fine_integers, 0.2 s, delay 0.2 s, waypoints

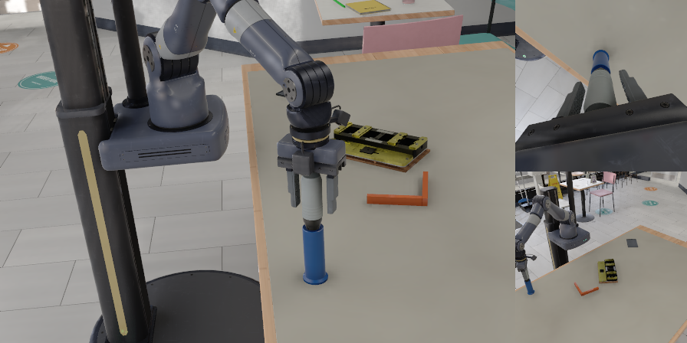R 333 -531 162, 0 0 -100, 86 -50 0, 60. Base. Camera 230 -1601 763, 1 90 -44, 100 -5 -8
33279,-53140,16191,-27212,-15643,63,5952,0,0,0

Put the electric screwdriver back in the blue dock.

33195,-53155,16607,-27114,-15719,-22,5965,-24,-50,-5
